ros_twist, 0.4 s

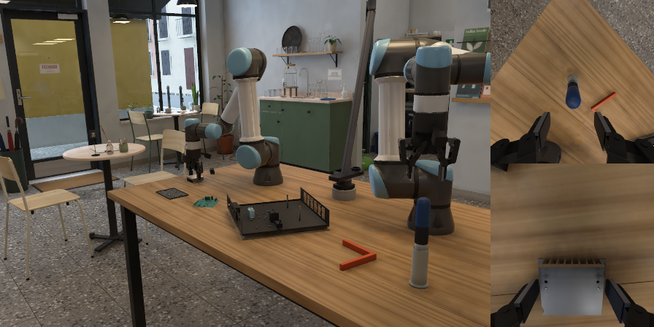R 305 -707 22, 1 0 -100, 10 99 0, 85. L 453 600 300, 0 0 -100, 68 -73 0, 60. Camera 1423 1109 567, -61 -76 -22, -78 63 -3

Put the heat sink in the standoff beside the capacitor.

right_twist: {linear: {x: 0.000, y: -0.001, z: -0.001}, angular: {x: 0.00, y: 0.00, z: 0.00}}
right_gripper: {position: 0.058}
left_twist: {linear: {x: 0.000, y: 0.000, z: 0.000}, angular: {x: 0.00, y: 0.00, z: 0.00}}
left_gripper: {position: 0.060}
